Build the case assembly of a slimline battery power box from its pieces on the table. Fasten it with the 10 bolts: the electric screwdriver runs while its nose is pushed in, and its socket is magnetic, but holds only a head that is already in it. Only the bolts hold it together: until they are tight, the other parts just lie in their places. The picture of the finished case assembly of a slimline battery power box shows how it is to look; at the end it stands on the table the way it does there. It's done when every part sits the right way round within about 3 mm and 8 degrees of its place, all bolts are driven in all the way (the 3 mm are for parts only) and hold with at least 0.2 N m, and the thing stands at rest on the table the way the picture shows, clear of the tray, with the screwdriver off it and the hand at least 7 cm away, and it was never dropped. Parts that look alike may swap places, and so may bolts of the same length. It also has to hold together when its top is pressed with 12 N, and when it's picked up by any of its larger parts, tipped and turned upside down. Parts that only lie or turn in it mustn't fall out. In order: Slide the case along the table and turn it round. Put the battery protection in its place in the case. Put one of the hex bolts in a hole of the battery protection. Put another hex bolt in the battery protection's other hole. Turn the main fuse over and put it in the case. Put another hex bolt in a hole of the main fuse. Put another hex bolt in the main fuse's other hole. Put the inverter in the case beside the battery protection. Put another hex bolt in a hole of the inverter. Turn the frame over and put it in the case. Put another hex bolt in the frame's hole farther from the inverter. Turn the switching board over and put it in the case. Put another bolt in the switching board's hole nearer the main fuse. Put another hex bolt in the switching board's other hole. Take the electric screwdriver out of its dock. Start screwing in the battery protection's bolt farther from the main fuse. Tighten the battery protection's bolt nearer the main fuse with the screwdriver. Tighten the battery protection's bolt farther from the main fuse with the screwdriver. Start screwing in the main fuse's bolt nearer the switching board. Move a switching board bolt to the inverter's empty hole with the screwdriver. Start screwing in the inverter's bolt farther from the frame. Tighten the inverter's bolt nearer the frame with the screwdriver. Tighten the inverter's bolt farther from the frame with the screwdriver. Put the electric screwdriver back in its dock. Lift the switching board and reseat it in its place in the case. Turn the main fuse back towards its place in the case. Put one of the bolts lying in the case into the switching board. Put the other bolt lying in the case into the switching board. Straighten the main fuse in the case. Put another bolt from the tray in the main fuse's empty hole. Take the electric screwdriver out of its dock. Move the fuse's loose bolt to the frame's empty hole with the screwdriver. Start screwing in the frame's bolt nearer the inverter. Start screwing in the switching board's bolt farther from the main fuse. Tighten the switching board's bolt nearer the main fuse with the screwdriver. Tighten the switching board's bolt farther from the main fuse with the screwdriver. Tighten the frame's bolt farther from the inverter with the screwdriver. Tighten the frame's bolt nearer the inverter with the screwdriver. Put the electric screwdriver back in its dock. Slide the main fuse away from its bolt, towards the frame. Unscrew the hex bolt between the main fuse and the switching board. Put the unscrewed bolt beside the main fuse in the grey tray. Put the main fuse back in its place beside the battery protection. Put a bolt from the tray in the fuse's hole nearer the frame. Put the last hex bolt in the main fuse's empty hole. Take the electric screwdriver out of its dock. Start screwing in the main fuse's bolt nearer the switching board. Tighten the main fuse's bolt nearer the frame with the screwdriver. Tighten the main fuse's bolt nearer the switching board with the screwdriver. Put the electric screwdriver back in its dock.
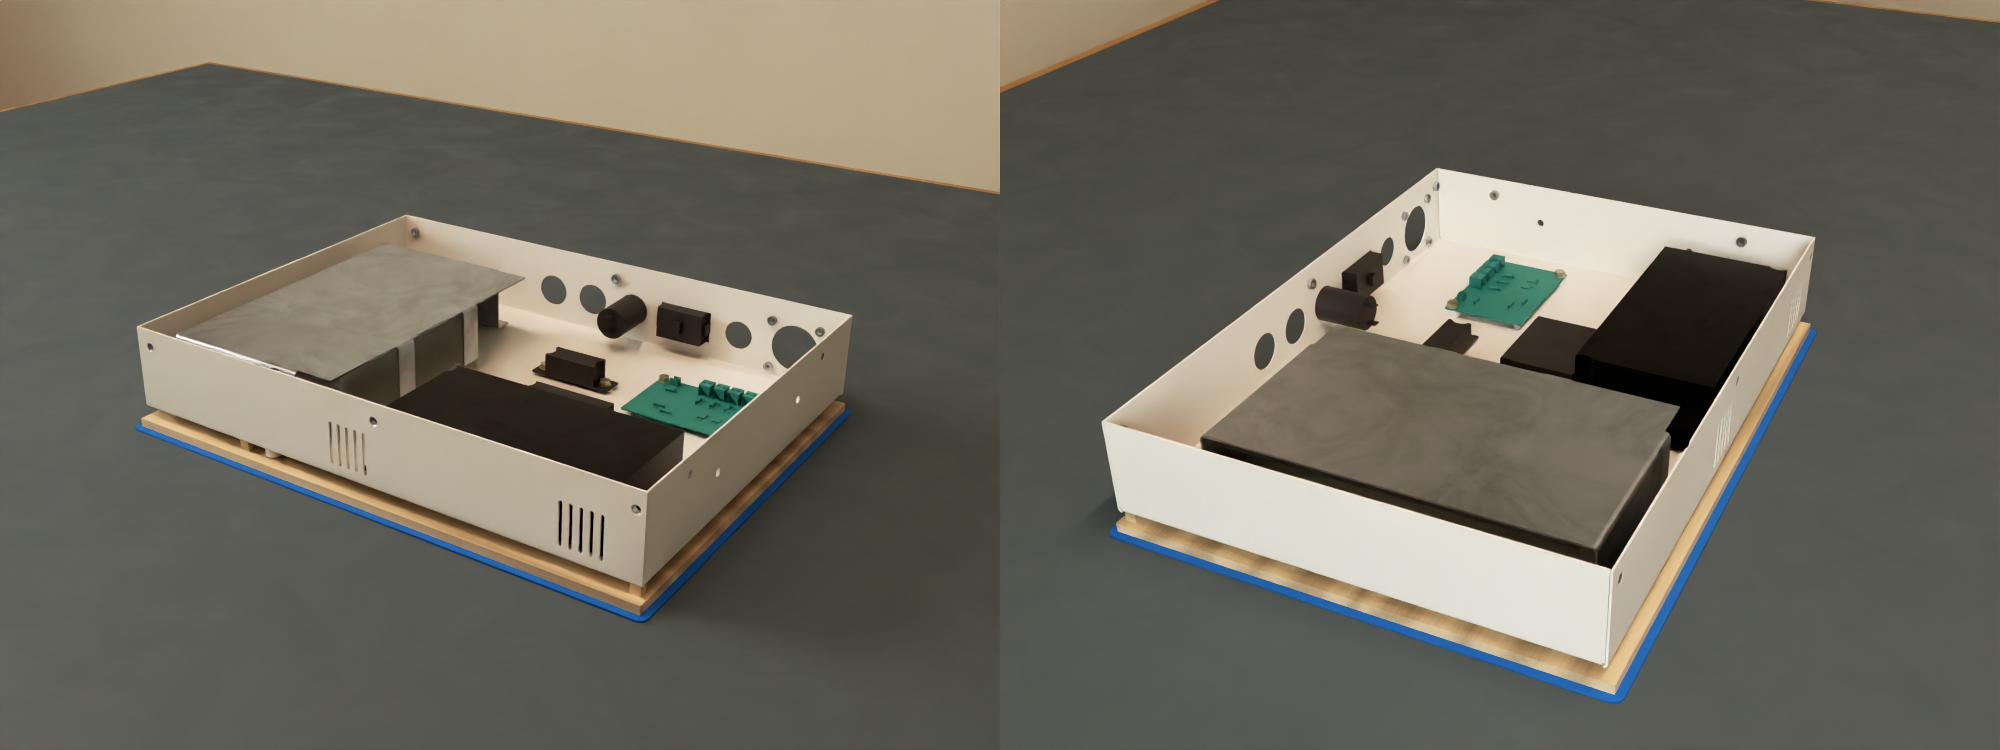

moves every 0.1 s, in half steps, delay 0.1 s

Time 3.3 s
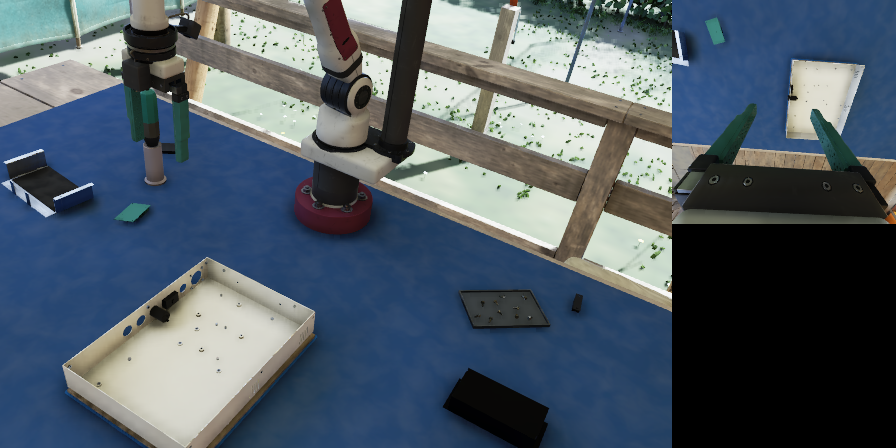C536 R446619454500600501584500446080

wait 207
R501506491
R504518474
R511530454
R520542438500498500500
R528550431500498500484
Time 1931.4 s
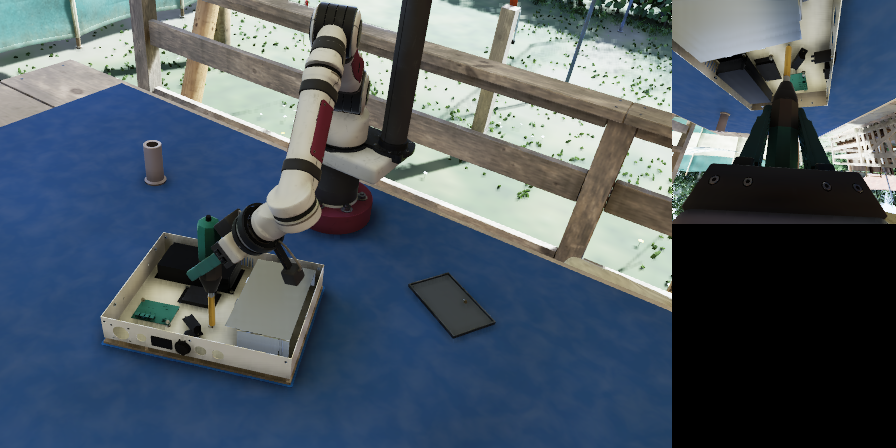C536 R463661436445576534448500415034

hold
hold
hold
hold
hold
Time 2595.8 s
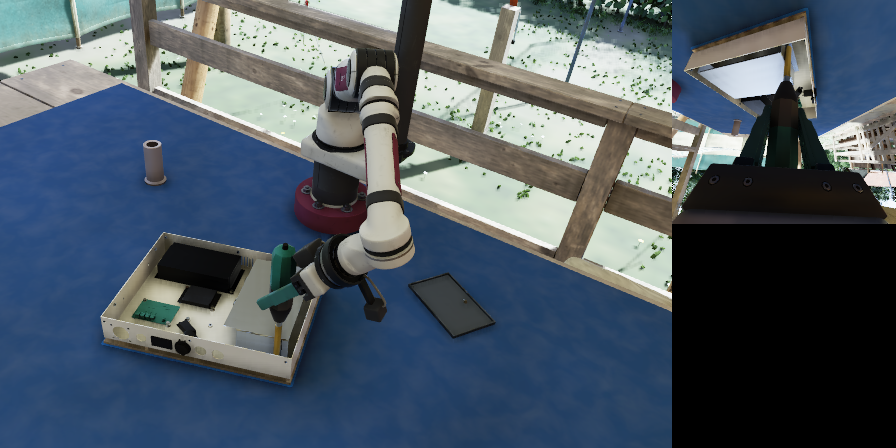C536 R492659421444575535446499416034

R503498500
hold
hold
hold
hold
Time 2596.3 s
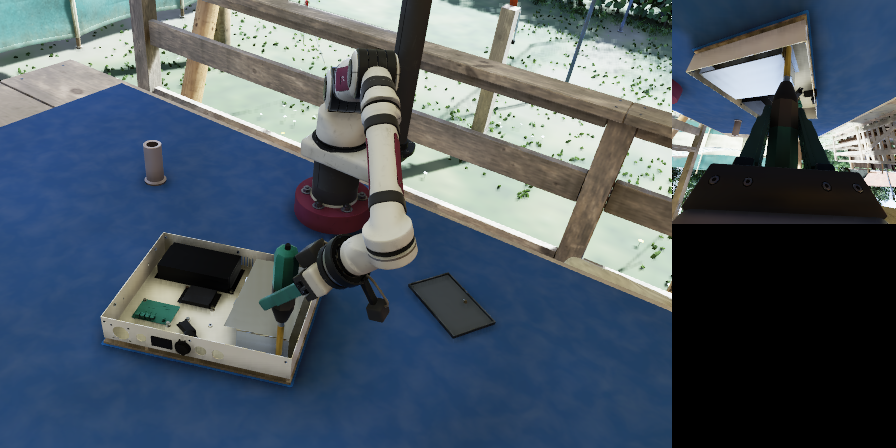C536 R493659421444575535446499416034

hold
hold
hold
R499500502
hold
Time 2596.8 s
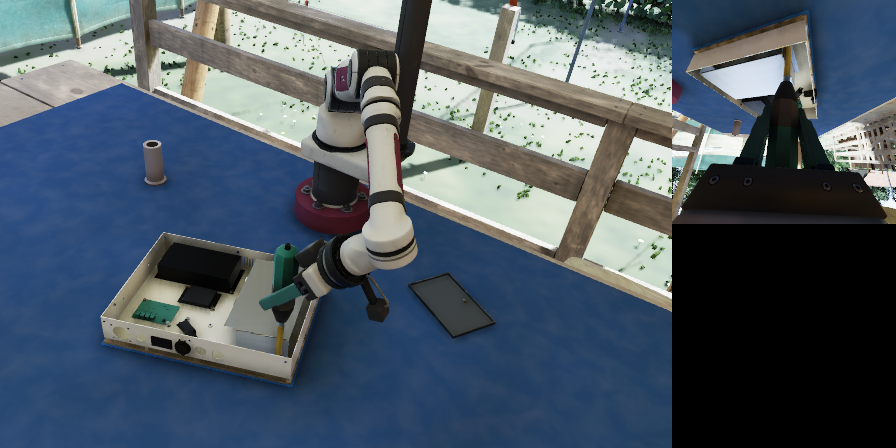C536 R493659421444575535446499416034

hold
hold
hold
hold
hold
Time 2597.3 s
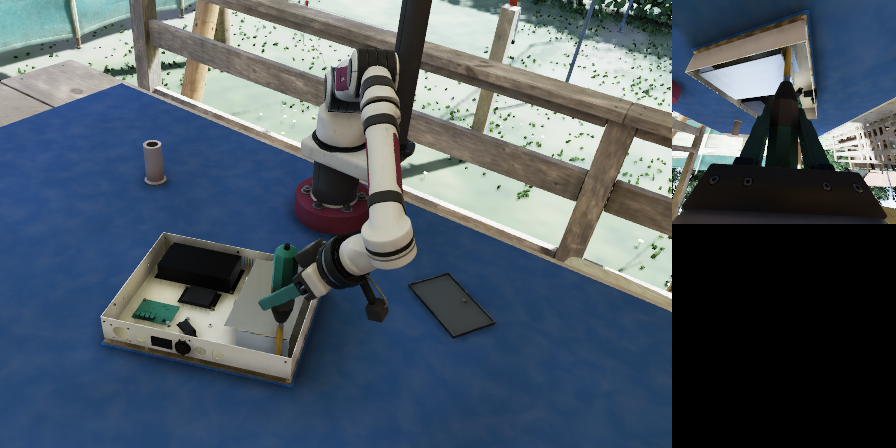C536 R492660421444575535446499416034

hold
hold
hold
hold
hold
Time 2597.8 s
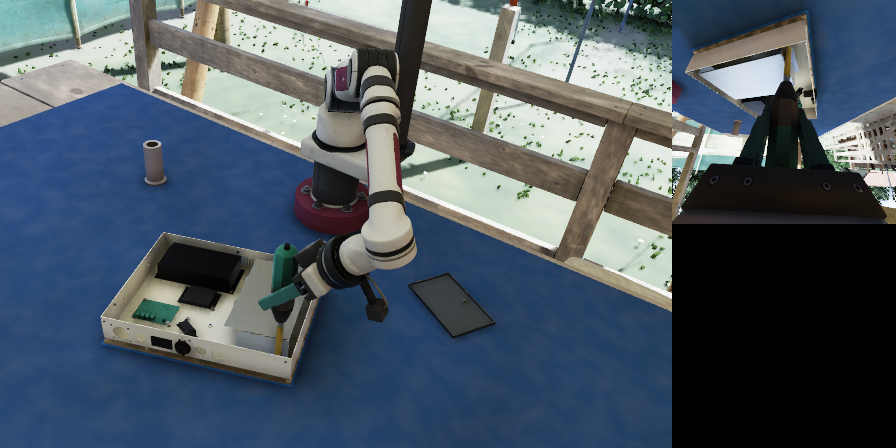C536 R492660421444575535446499416034

hold
hold
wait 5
R502500501
R502502501
R500502500
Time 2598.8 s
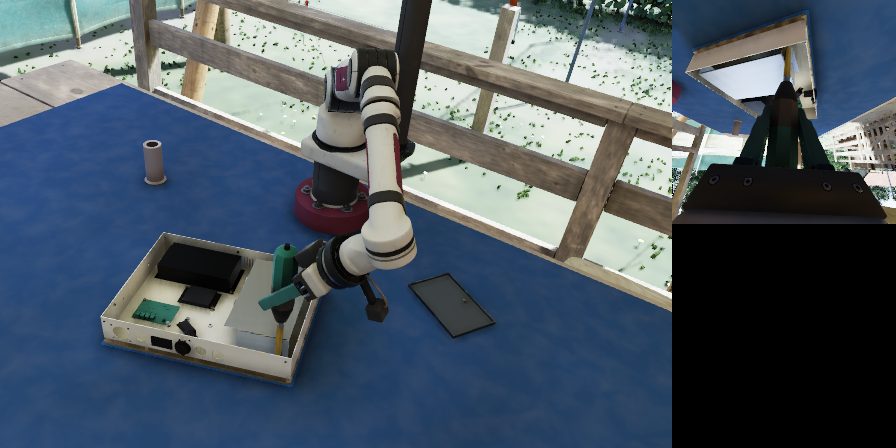C536 R492660421444575535446499416034

R500502500
hold
R502500501
R502500501
hold
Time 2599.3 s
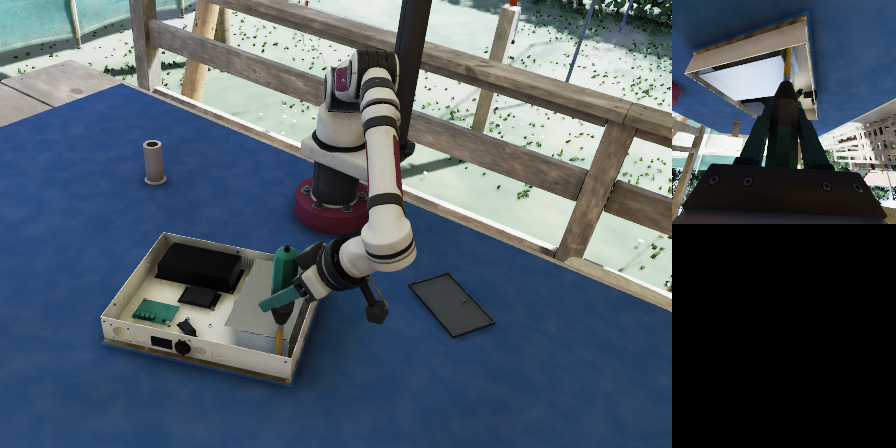C536 R493660421444575535446499416034

hold
hold
hold
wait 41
R500500500
R500502500
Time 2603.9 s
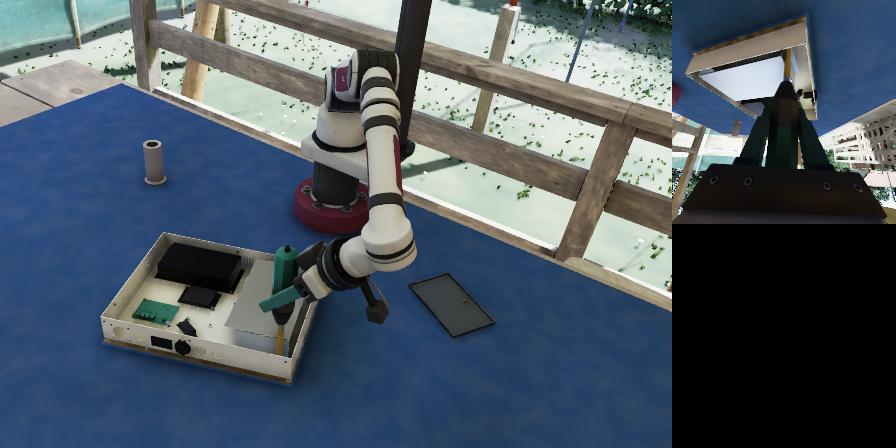C536 R493661421444575535446499416034

hold
R497502500
hold
R499502502502502501500
hold
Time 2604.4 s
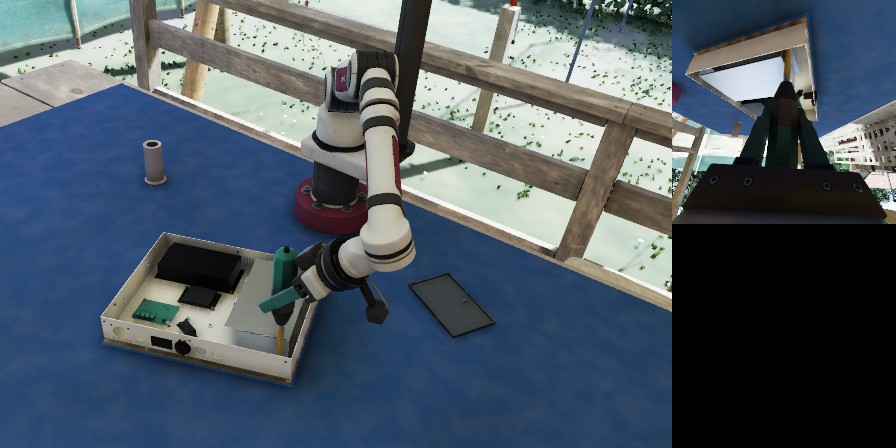C536 R493661421445576535445499416034

hold
hold
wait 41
R500500500
R501498498
R500496500
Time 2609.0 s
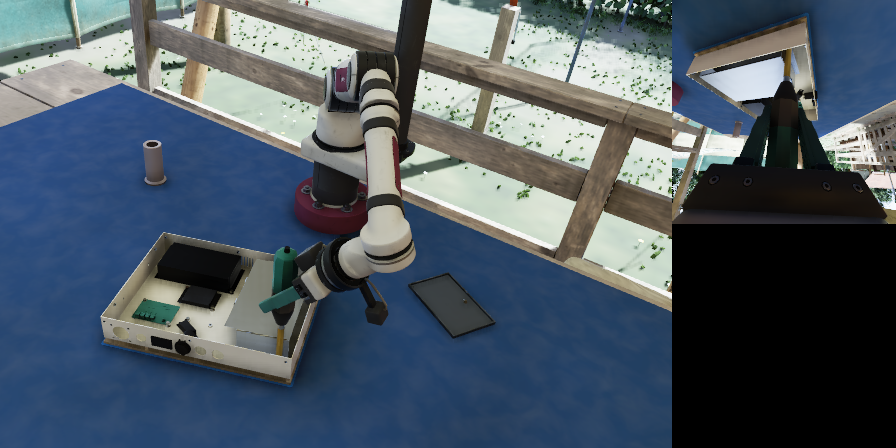C536 R493661421445575536445499417034

R500492500
R500490500
R498490499
R498492499
hold
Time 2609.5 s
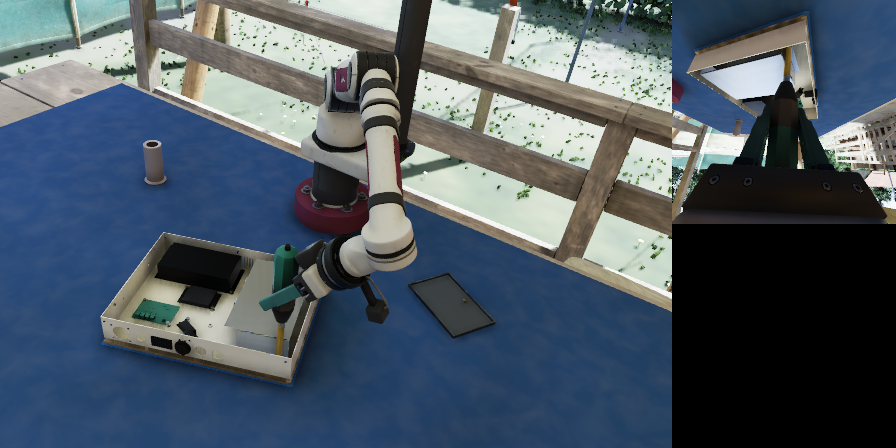C536 R493659421445575536445500417034

hold
hold
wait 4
R497492500
R490484500
R480482500
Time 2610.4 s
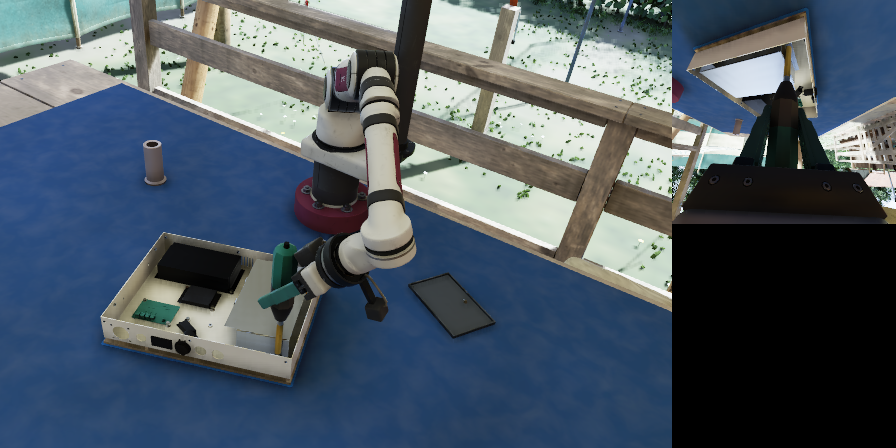C536 R492658421445575536445499417034

R471486499
R471490499
R477492498
R487494498
hold
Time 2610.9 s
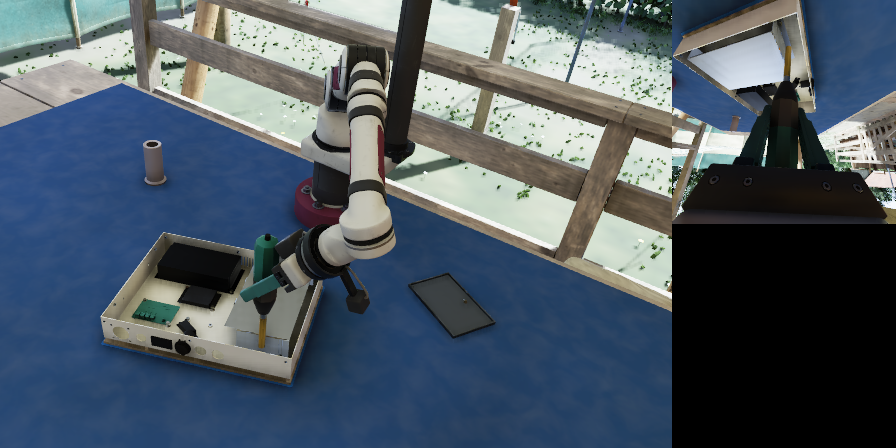C536 R485655421445575536445500417034

hold
R500498500
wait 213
R507498497500498503500
R515500496503496507500
R522502496505494511500
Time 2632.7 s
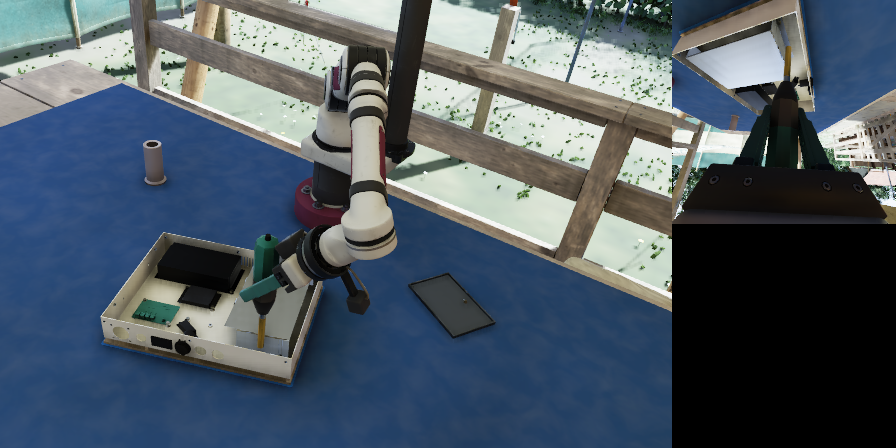C536 R486655420443574536446499416034

R524502498505494514500
R524502498503492512500
R525502496505492511500
R524502495505494511500
R522502496505494511500
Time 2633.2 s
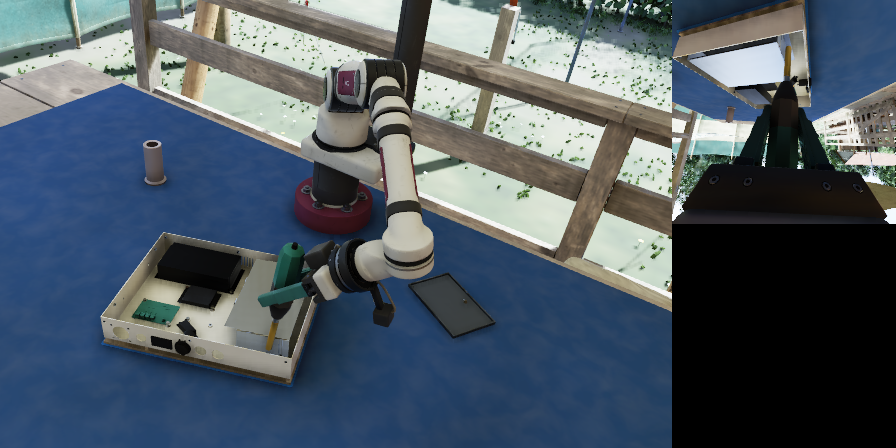C536 R493656419433565535452497413034

R522502494505494511500
R523502492505494514500
R525502493503494512500
R524500495503492512500
R522500496505492511500
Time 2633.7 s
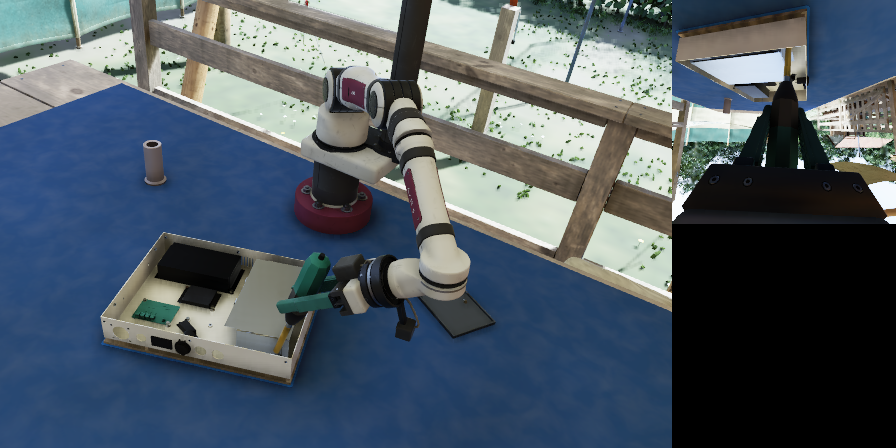C536 R499657418424556533457495410034

R524500495505492511500
R524502495505494514500
R524504495505494514500
R516508499
R503510502500498503500
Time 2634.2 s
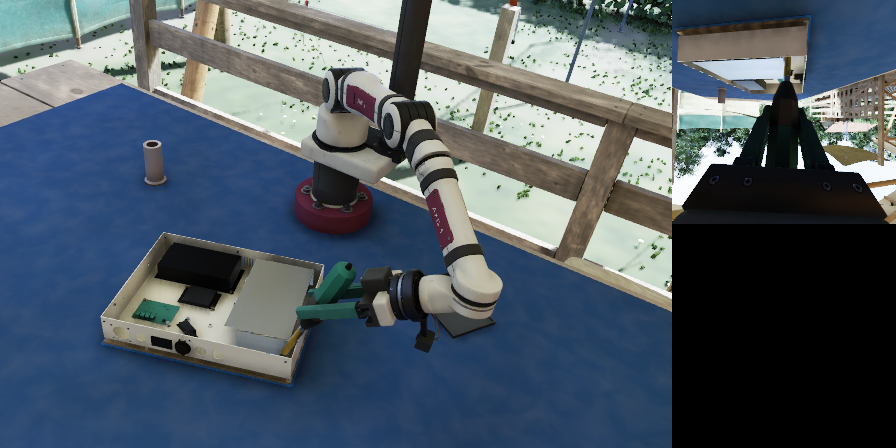C536 R505658417416545530464495407034

R495512504
R495512504
R496506502
hold
hold
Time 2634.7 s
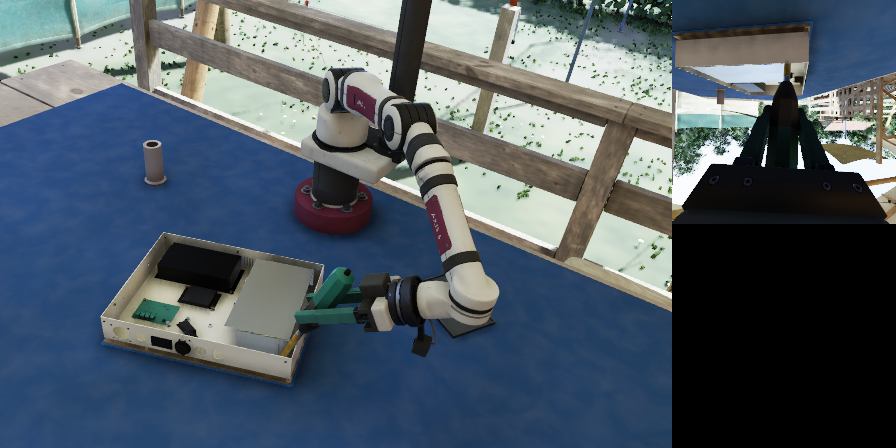C536 R504661417416545530464494407034

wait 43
R500500500
hold
R500500500
R500502500
hold
hold
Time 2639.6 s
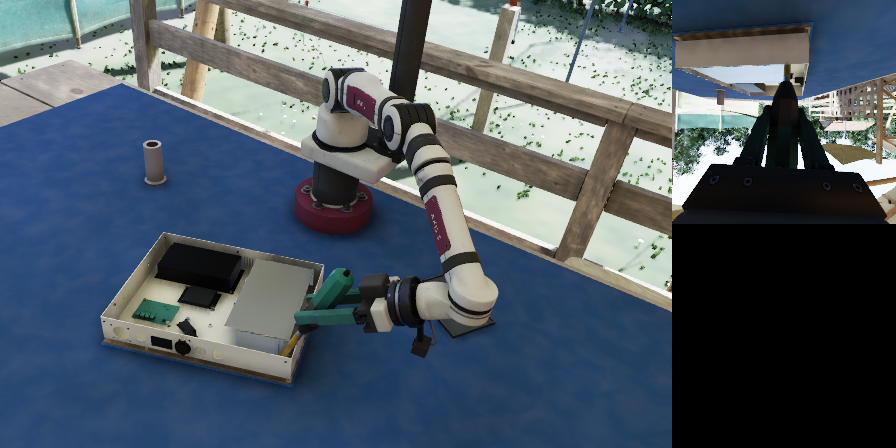C536 R504661417416545530464494407034

R500500500
hold
hold
hold
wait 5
R498500499
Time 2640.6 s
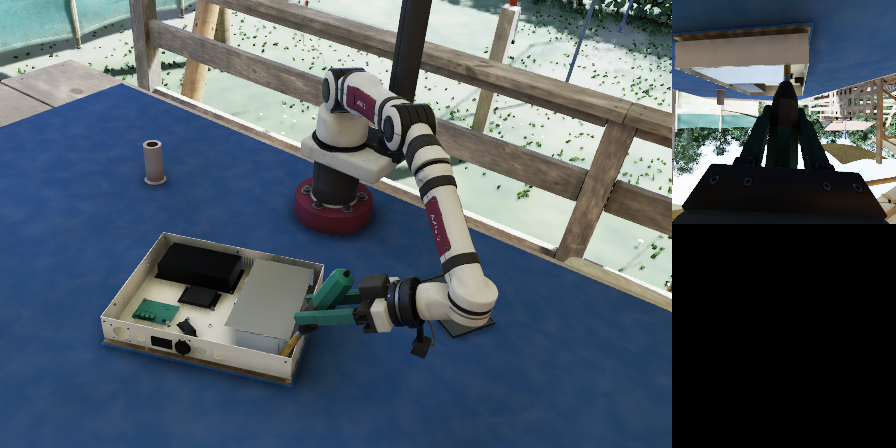C536 R504661417416545530464494407034

hold
hold
hold
hold
hold
hold
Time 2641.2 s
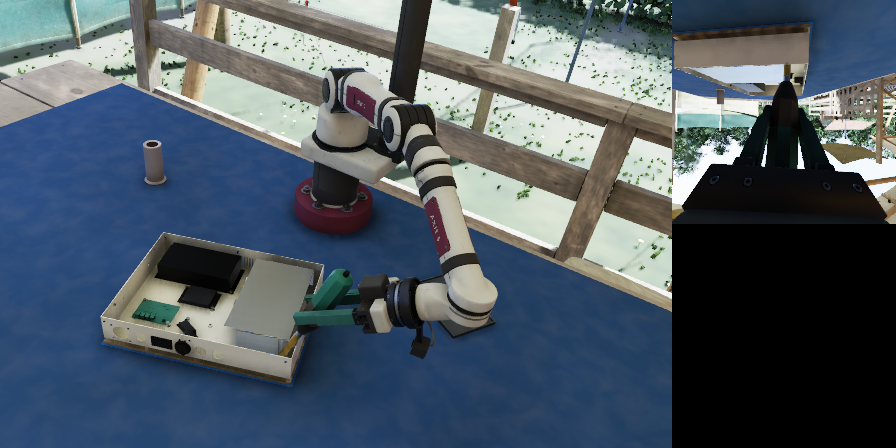C536 R504661417416545530464494407034

hold
hold
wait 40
R498502499
R497506500
R497508500
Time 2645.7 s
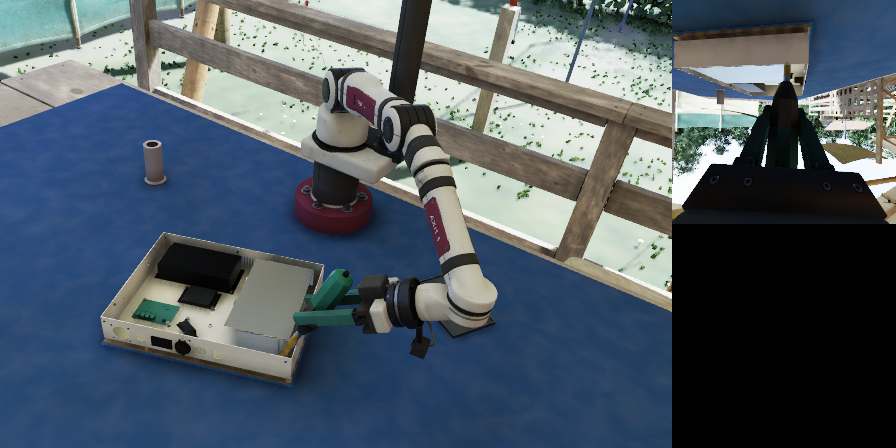C536 R504661417416545530464494407034

hold
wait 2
R498502499
R500498500
R501496498
hold
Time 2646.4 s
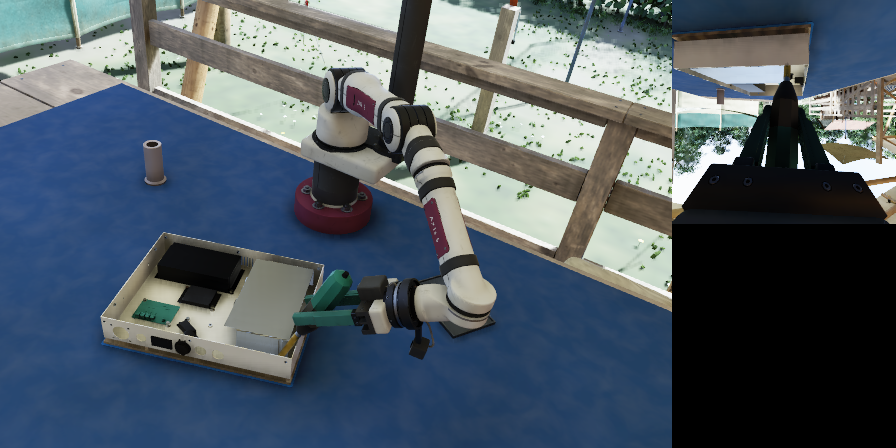C536 R504662417416545530464494407034

hold
hold
hold
hold
hold
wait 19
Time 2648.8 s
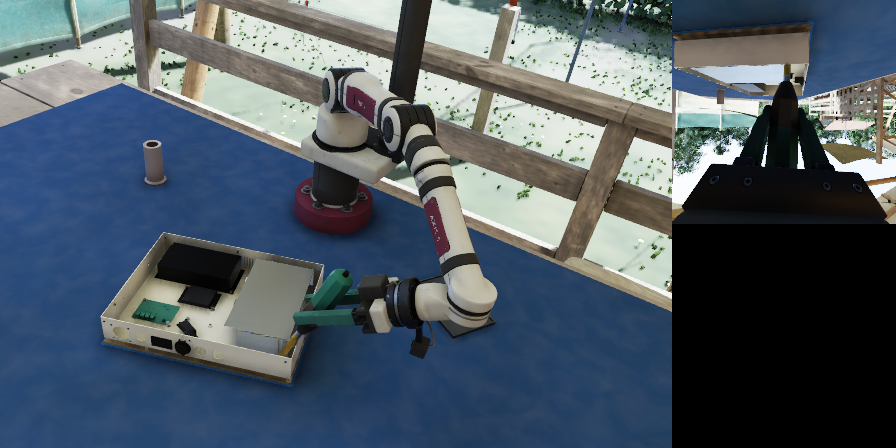C536 R504661417416545530464494407034

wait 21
R500498500
hold
hold
R500502500
R497506500
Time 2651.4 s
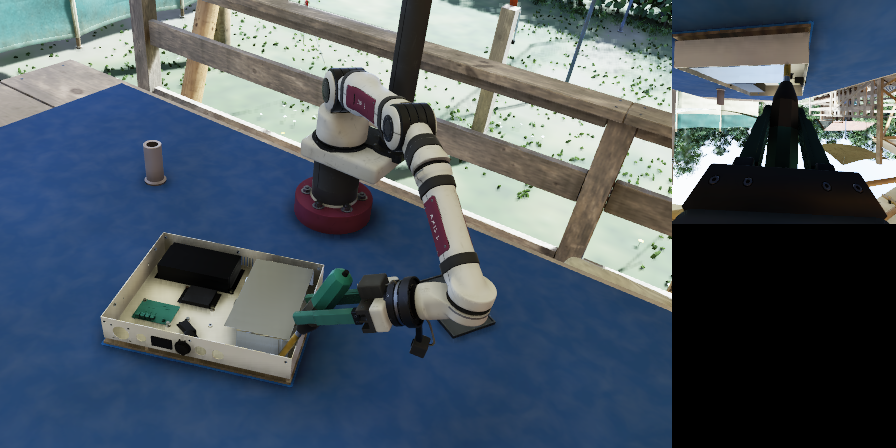C536 R504661417416545530464494407034

R496508499
R496506499
hold
hold
hold
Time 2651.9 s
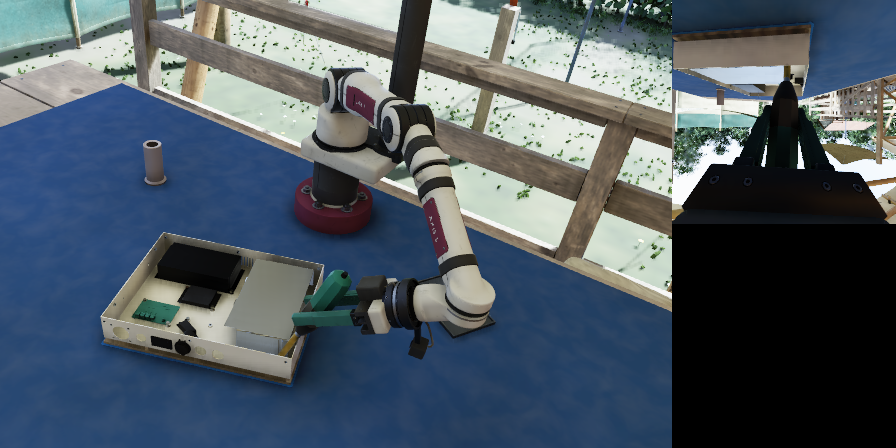C536 R503662417416545530464494407034

R500500500
R501498498
hold
hold
hold
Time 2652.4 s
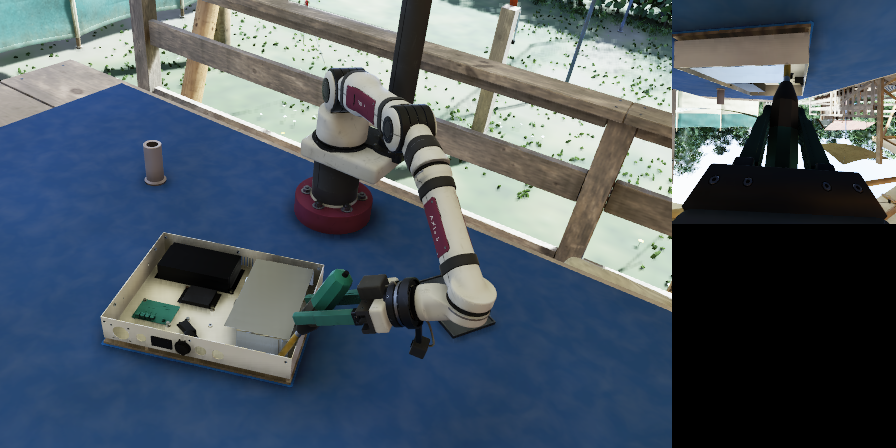C536 R504661417416545530464494407034

hold
hold
hold
hold
hold
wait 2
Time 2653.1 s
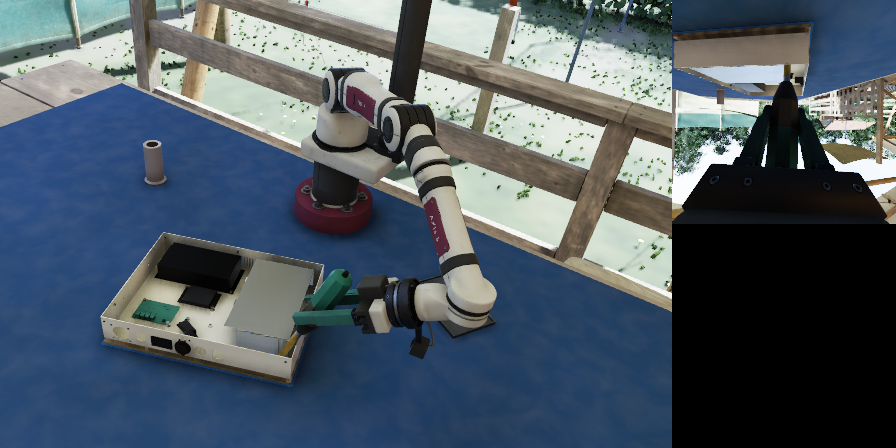C536 R504661417416545530464494407034

hold
hold
hold
hold
hold
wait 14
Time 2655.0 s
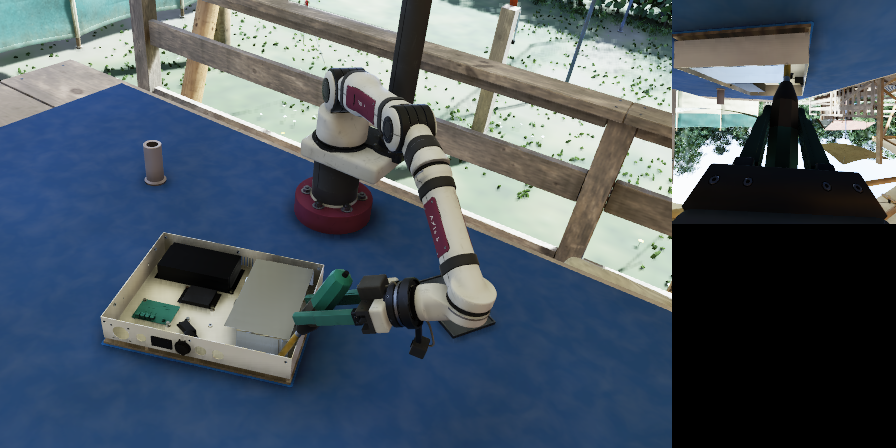C536 R504661417416545530464494407034

hold
hold
hold
hold
hold
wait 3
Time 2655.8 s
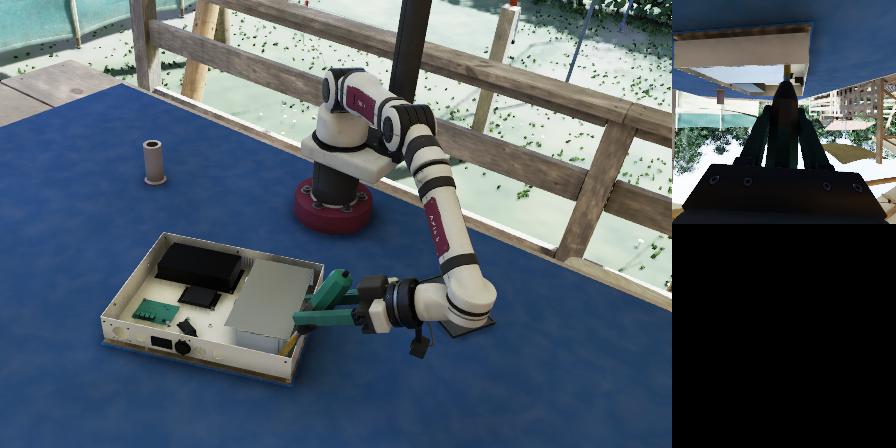C536 R504661417416545530464494407034

hold
hold
hold
hold
hold
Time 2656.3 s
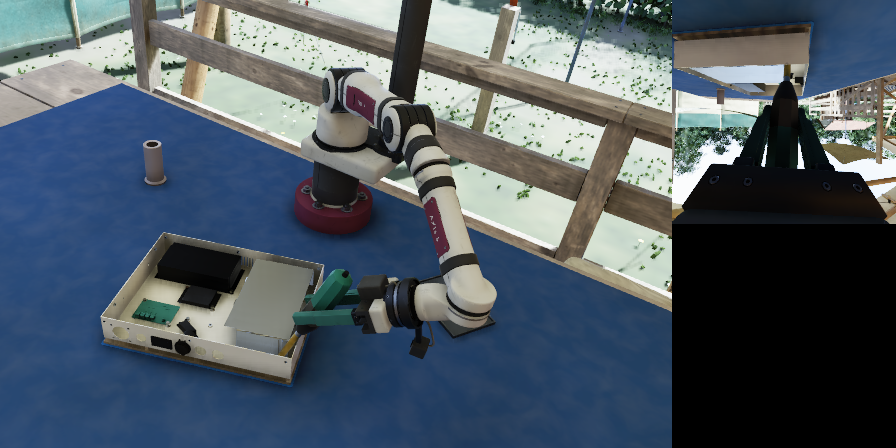C536 R504661417416545530464494407034

hold
hold
hold
R500500500
hold
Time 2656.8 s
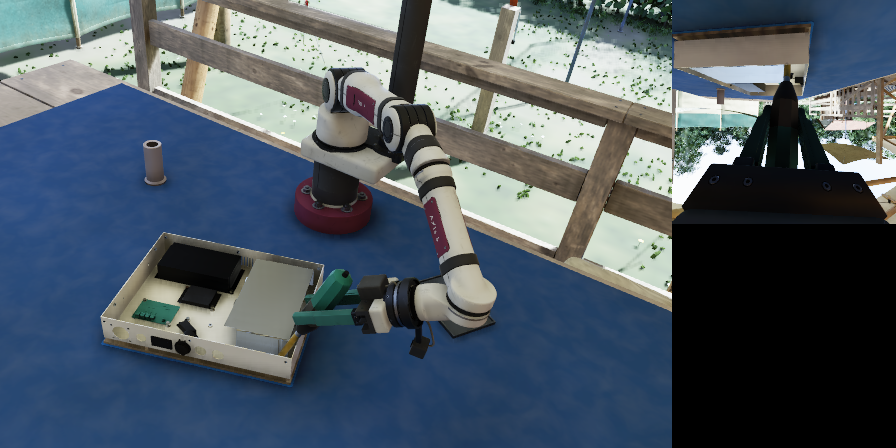C536 R504661417416545530464494407034

R501498498
hold
hold
hold
hold
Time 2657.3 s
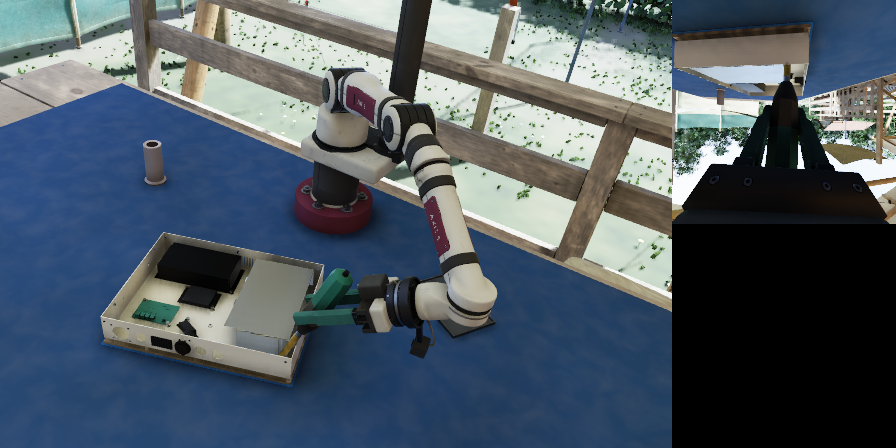C536 R504661417416545530464494407034

hold
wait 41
R500500500
R500502500
R500506500
R497508500
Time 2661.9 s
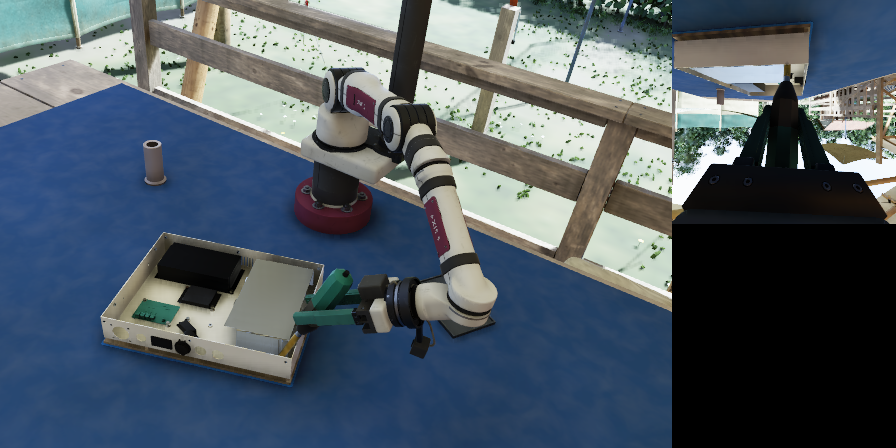C536 R504661417416545530464494407034

R497508500
hold
R500502500
R502498501
R500498500
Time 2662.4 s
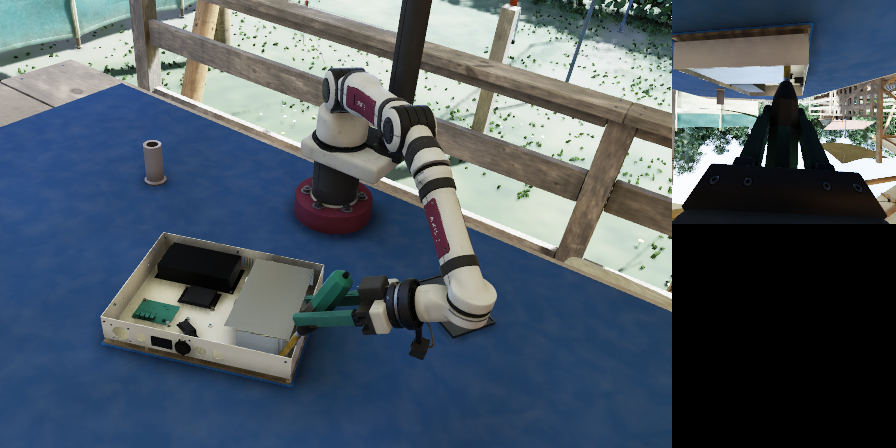C536 R504662417415544530464494407034

hold
hold
R500502500
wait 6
R498502499
R497506500
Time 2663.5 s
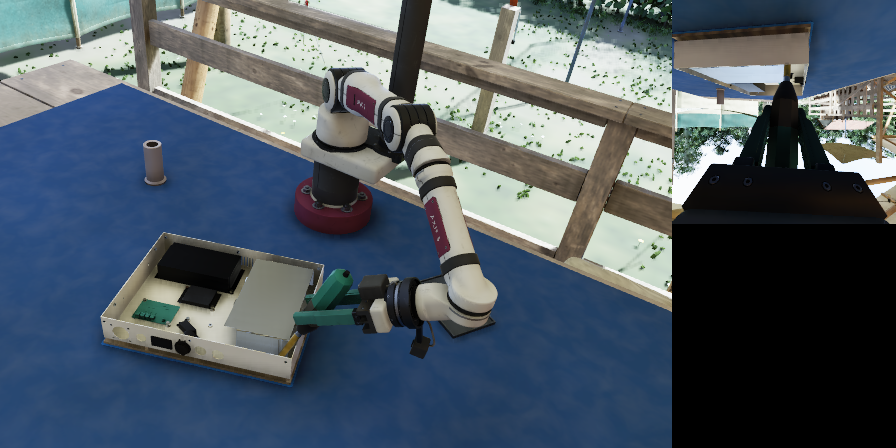C536 R504661417415544530464494407034

R496508499
hold
R498502499
R500498500
R500496500
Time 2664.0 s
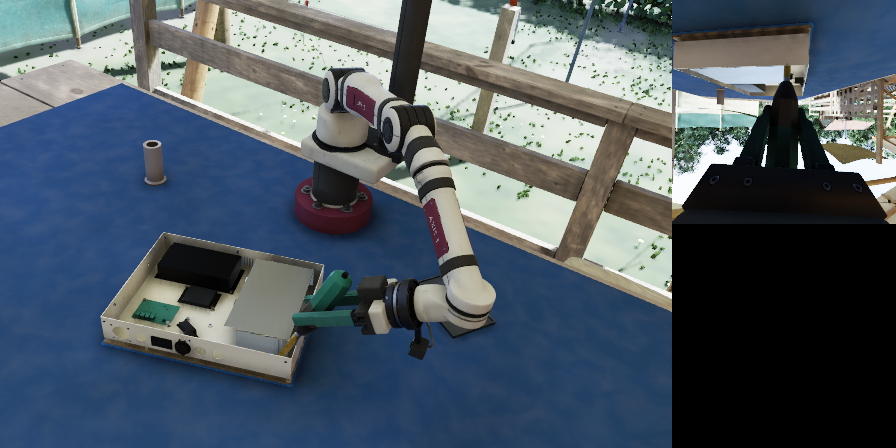C536 R504662417416545530464494407034

hold
hold
hold
hold
hold
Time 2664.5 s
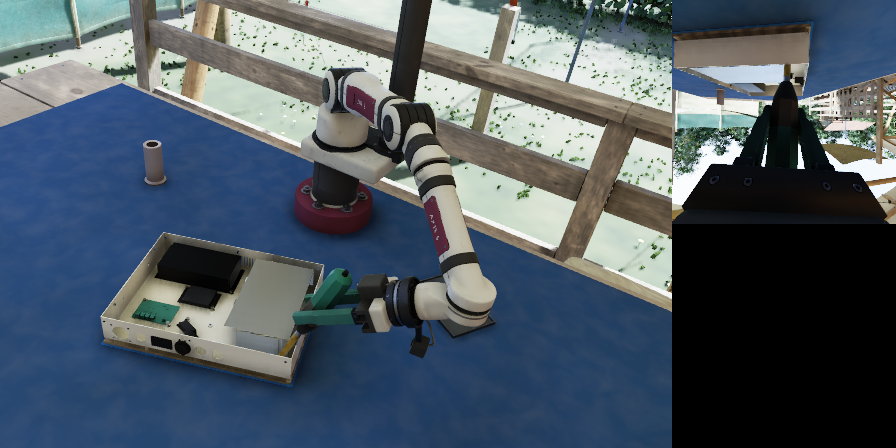C536 R504661417416545530464494407034

hold
hold
hold
R501500498
R501502498
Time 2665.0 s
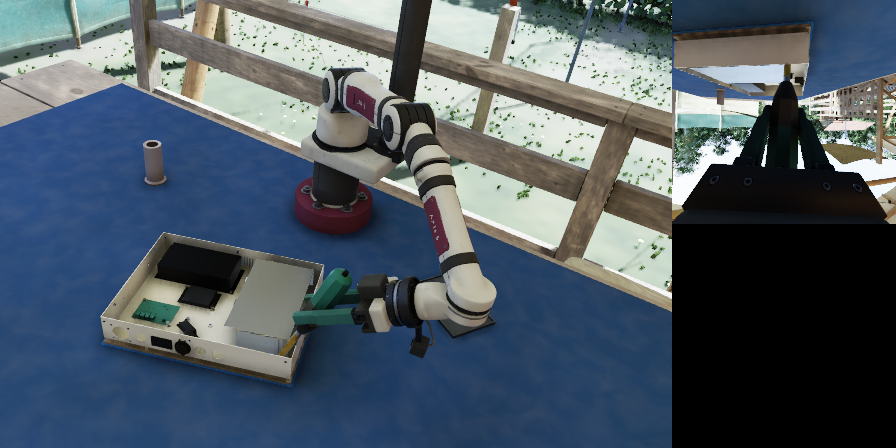C536 R504661417416545530464494407034

R500506500
R497508500
hold
R500504500
R501500498
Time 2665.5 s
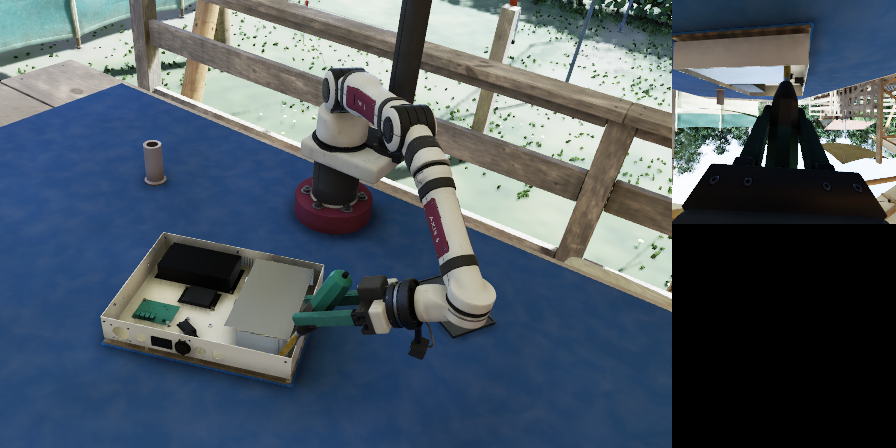C536 R504662417415544530464494407034

R501496498
hold
hold
hold
hold
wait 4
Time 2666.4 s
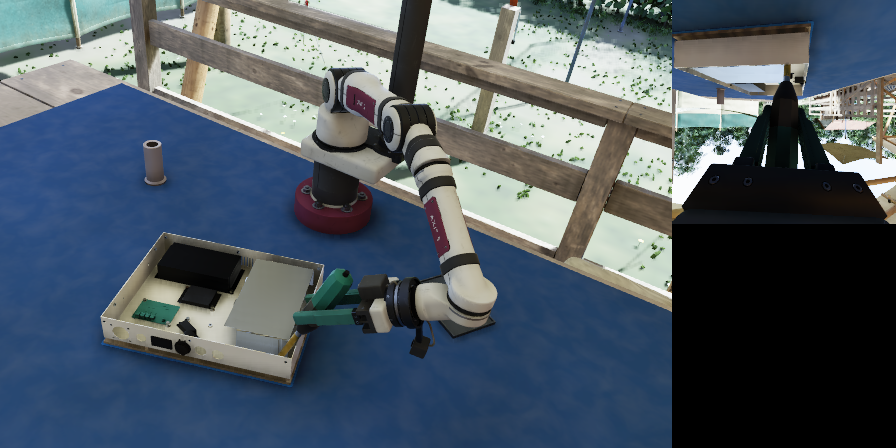C536 R504661417416545530464494407034

hold
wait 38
R497500500
R496500502497502493500
R492498504497504490500
R490498503495504489500
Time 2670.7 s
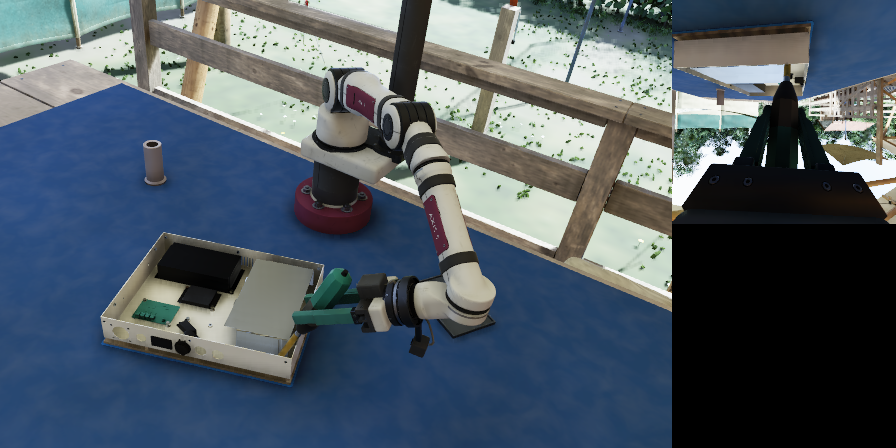C536 R503661418416546530464494407034

R490498503495506489500
R490498503497506490500
R490498503497506490500
R488498503495506489500
R488498503495506489500
